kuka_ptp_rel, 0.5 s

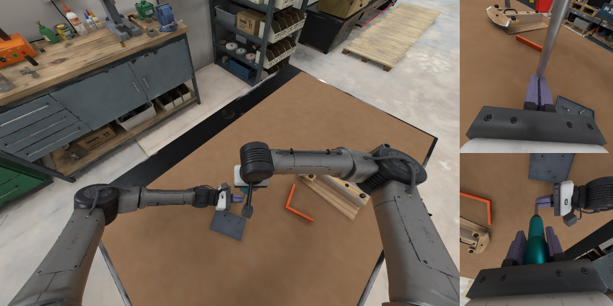R joints 75 28 -83 122 79 -97 92, 391 -60 272, 1 0 -100, -1 100 0, 34. L joints 57 29 -109 95 18 16 -148, 390 -45 76, 0 -96 -27, -100 0 0, 2. Torso joints 394. Base. Head 0 60. Camera 227 0 767, 50 0 -87, 0 -100 0

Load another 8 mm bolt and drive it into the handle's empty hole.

R: PTP_REL {A1 0.26, A2 -0.15, A3 0.21, A4 -0.15, A5 0.35, A6 -0.17, A7 0.00}
R: GRIP(0.0)
L: GRIP(0.0)
